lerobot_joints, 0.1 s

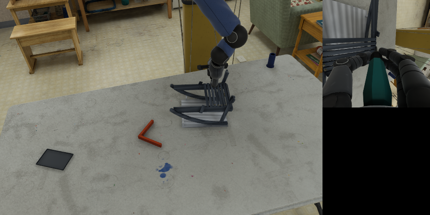R joints 89 18 -131 55 -82 49 -49, 792 -259 217, -56 13 -82, -79 19 58, 18, tips 0 -23 176, 15 15 177, -15 19 177. Torso joints 930. Base. Camera 1865 -686 1038, -74 11 -66, 20 98 -7
{"j1.pos": 88.8, "j2.pos": 18.1, "j3.pos": -131.4, "j4.pos": 54.8, "j5.pos": -81.7, "j6.pos": 48.8, "j7.pos": -49.1, "grip.pos": 12, "thumb_x.pos": 0.0, "thumb_y.pos": -23.3, "thumb_z.pos": 176.2, "index_x.pos": 15.2, "index_y.pos": 15.1, "index_z.pos": 177.4, "middle_x.pos": -15.2, "middle_y.pos": 18.7, "middle_z.pos": 176.8, "t1.pos": 929.7, "forward.pos": 0.0, "left.pos": 0.0, "turn_left.pos": 0.0}

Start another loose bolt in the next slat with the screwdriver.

{"j1.pos": 89.3, "j2.pos": 18.2, "j3.pos": -131.7, "j4.pos": 55.7, "j5.pos": -81.1, "j6.pos": 48.6, "j7.pos": -48.1, "grip.pos": 2, "thumb_x.pos": 0.0, "thumb_y.pos": -2.2, "thumb_z.pos": 167.4, "index_x.pos": 15.2, "index_y.pos": 1.0, "index_z.pos": 171.4, "middle_x.pos": -15.2, "middle_y.pos": 0.8, "middle_z.pos": 169.0, "t1.pos": 929.4, "forward.pos": 0.0, "left.pos": 0.0, "turn_left.pos": 0.0}
